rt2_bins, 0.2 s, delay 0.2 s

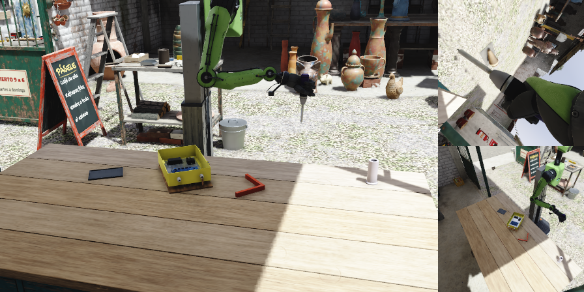R 493 -272 1069, 78 -59 -18, 56 80 -19, 0, tips 36 64 102, 20 35 73, 6 34 72, -9 30 67. Base. Camera 400 -2274 1590, -16 92 -37, 99 16 -3

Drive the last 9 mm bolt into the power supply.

0 126 121 128 130 131 126 255 128 128 128 128 128 128 128 128 128 128 128 128 128 128 107
